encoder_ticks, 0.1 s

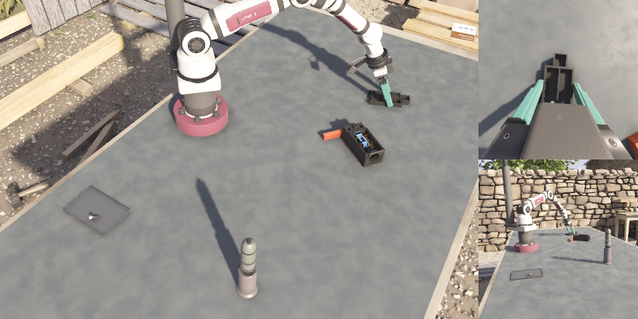R joints -1 65 65 -29 31 30, 622 -24 18, 43 -15 -89, -33 -94 0, 60. Camera -66 -1007 880, 13 67 -73, 98 -18 0
2033,2787,2784,1721,2402,2386,60

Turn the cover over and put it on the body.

2034,2775,2793,1723,2405,2381,51
